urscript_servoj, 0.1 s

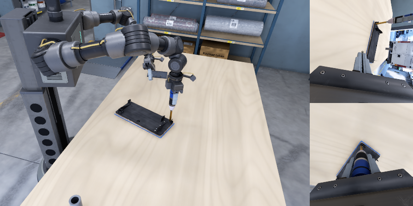R joints 112 16 -128 78 -63 27 -38, 615 -207 922, 0 0 -100, 17 -98 0, 35. L joints 89 44 -119 100 -13 24 -48, 526 128 856, 2 -83 -56, -37 -53 76, 2. Torso joints 673. Base. Camera 402 -1124 1575, 11 80 -59, 99 -9 6
servoj([1.9533, 0.2732, -2.2270, 1.3679, -1.1039, 0.4658, -0.6634]) # right
rq_move(173) # right
servoj([1.5535, 0.7723, -2.0729, 1.7474, -0.2207, 0.4199, -0.8405]) # left
rq_move(251) # left
set_torso([0.673])
set_base([0.000, 0.000, 0.0000])

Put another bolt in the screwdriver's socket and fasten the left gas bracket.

servoj([1.9537, 0.2746, -2.2252, 1.3651, -1.1047, 0.4705, -0.6582]) # right
rq_move(196) # right
servoj([1.5108, 0.7628, -2.0963, 1.7805, -0.0604, 0.4158, -1.1872]) # left
rq_move(255) # left
set_torso([0.669])
set_base([0.000, 0.000, -0.0001])
